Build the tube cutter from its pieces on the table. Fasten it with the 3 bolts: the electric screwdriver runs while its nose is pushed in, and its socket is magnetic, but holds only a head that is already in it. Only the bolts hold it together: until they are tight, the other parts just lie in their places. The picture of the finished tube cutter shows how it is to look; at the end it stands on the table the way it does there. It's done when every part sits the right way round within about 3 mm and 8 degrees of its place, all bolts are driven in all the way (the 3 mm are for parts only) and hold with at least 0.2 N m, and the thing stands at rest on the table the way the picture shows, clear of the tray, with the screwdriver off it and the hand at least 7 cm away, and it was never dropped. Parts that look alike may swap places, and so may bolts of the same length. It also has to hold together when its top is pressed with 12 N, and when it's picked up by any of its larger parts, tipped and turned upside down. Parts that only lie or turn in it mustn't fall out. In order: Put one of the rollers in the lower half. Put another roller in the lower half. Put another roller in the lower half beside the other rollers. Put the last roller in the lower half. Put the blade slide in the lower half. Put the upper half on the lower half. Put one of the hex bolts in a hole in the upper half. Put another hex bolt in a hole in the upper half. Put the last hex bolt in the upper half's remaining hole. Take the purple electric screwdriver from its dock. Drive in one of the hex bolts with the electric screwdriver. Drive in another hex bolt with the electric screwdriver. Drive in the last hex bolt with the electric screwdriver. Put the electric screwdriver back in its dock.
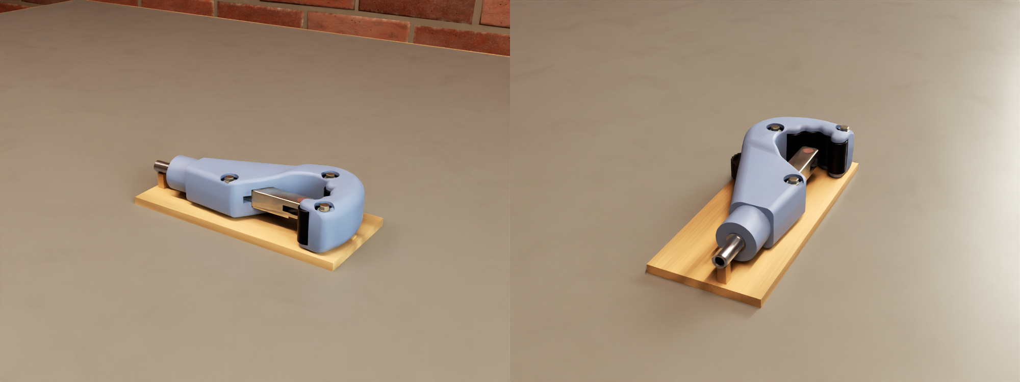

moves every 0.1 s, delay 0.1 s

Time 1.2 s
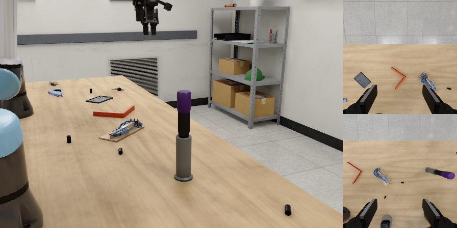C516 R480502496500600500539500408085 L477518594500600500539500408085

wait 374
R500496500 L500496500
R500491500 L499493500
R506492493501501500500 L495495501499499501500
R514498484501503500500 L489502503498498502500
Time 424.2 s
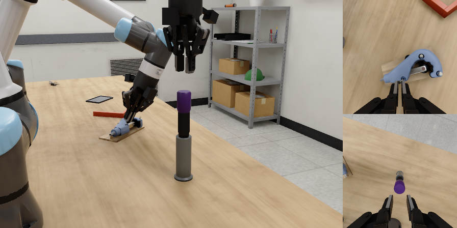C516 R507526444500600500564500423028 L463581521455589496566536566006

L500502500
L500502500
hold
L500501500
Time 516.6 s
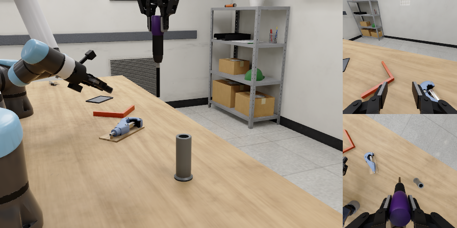C516 R492505475500600501580501439034 L439562550562553558568500427050

R522506453
R520508455
R519512458
R518517462
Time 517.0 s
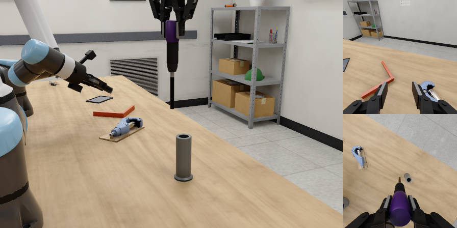C516 R501509455500600501580501439034 L439562550562553558568500427050

R514521471
R509524482
R505526491
R502528497
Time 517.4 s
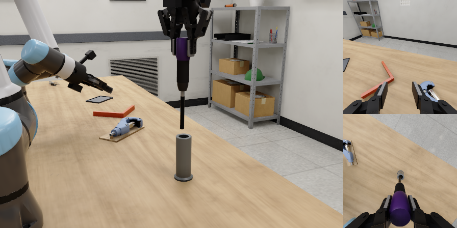C516 R506519444500600500580501439034 L439562550562553558568500427050

R500529500
R499530501
R499529501
R500527501
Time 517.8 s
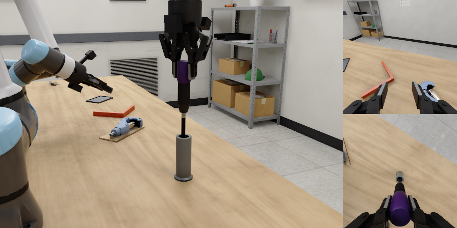C516 R506532444500600500580500439034 L439562550562553558568500427050

R500521501
R499514501
R499506501
hold
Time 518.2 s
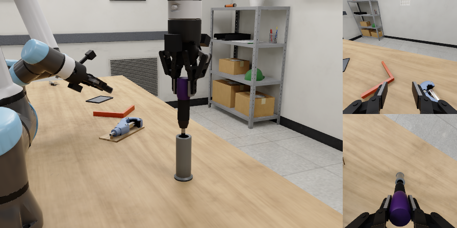C516 R506540444500600500580500439034 L439562550562553558568500427050

R500499500
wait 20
R500502500
R500505500
R500508500
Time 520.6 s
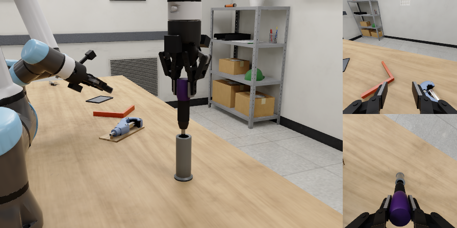C516 R506541444500600500580500439034 L439562550562553558568500427050

R500508499
R500509499
R500510500
R501509500
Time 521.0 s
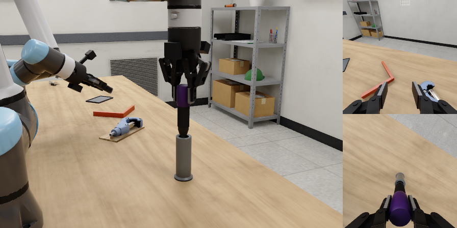C516 R506545444500600500580500439034 L439562550562553558568500427050

R500506500
R499503500
R499502501500500500521
hold
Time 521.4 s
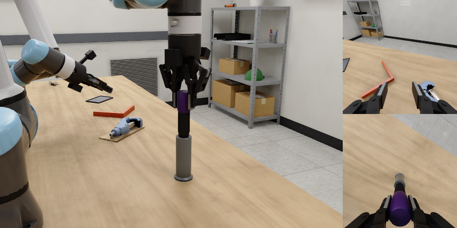C516 R507548444500600500580500439034 L439562550562553558568500427050

hold
hold
hold
hold
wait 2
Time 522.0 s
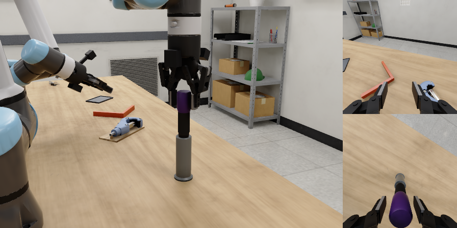C516 R506548444500600500580500439055 L439562550562553558568500427050

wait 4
R500497500
R500492499
R500484499
R499474500
R499466500
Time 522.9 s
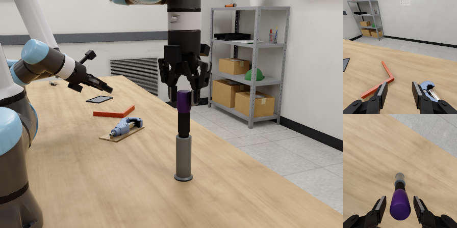C516 R506545444500600500580500439055 L439562550562553558568500427050

R500463500
R501468500500500501515
R501478501
R501488501
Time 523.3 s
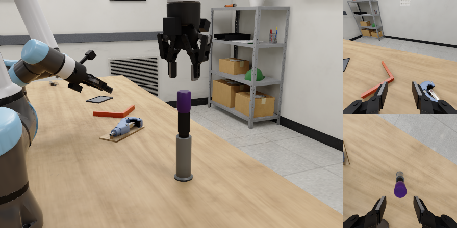C516 R506530444500600500580500439060 L439562550562553558568500427050

hold
hold
R500500500
hold
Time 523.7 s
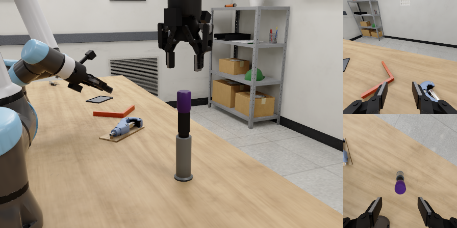C516 R506527444500600500580500439070 L439562550562553558568500427050

hold
hold
hold
hold
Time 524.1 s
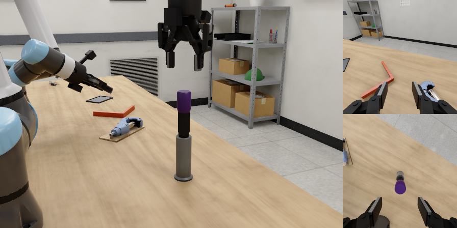C516 R506527444500600500580500439070 L439562550562553558568500427050

hold
hold
hold
hold
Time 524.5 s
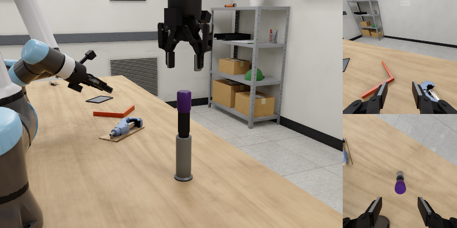C516 R506527444500600500580500439070 L439562550562553558568500427050

done
